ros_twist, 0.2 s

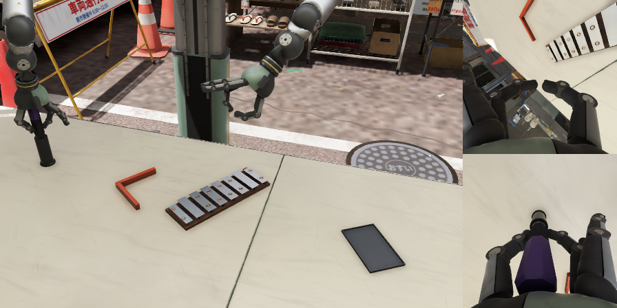R 574 -282 138, -11 -12 -99, -84 54 2, 20, tips 0 -21 144, 23 87 142, 0 17 144, -23 78 145. L 531 323 255, 49 -52 -70, -11 76 -64, 6, tips 0 13 129, 23 -103 129, 0 -11 130, -23 -100 132. Base. Camera 1512 609 808, -80 -23 -56, -28 96 1

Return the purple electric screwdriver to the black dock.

right_twist: {linear: {x: 0.000, y: 0.000, z: 0.000}, angular: {x: 0.00, y: 0.00, z: 0.00}}
right_gripper: {position: 0.019}
right_thumb: {thumb_x: 0.000, thumb_y: -0.119, thumb_z: 0.049}
right_index: {index_x: 0.000, index_y: -0.005, index_z: 0.005}
right_middle: {middle_x: 0.000, middle_y: 0.168, middle_z: 0.094}
right_ring: {ring_x: 0.000, ring_y: 0.000, ring_z: 0.000}
left_twist: {linear: {x: 0.000, y: 0.000, z: 0.000}, angular: {x: 0.00, y: 0.00, z: 0.00}}
left_gripper: {position: 0.006}
left_thumb: {thumb_x: 0.000, thumb_y: 0.000, thumb_z: 0.000}
left_index: {index_x: 0.000, index_y: 0.000, index_z: 0.000}
left_middle: {middle_x: 0.000, middle_y: 0.000, middle_z: 0.000}
left_ring: {ring_x: 0.000, ring_y: 0.000, ring_z: 0.000}
cmd_vel: {linear: {x: 0.000, y: 0.000}, angular: {z: 0.00}}
